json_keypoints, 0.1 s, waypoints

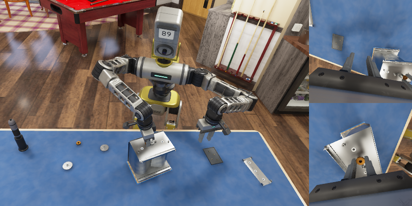R 471 1 967, -9 14 -99, -88 -47 1, 25. L 432 268 1022, 0 0 -100, 47 -88 0, 37. Base. Camera 1137 60 1759, -77 -6 -63, -16 98 11
{"right": {"points": [481.8, -15.8, 1085.3, 490.8, 11.8, 966.7, 451.3, -9.4, 967.3]}, "left": {"points": [432.4, 268.4, 1142.2, 445.6, 243.1, 1022.2, 419.0, 293.1, 1022.1]}, "base": [0.0, 0.0, 0.000]}

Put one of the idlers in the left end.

{"right": {"points": [481.1, -14.9, 1081.4, 479.1, 7.1, 963.1, 461.5, -2.4, 963.3]}, "left": {"points": [432.7, 269.1, 1142.2, 445.3, 243.0, 1022.3, 419.2, 293.3, 1022.0]}, "base": [-0.1, 0.0, 0.000]}
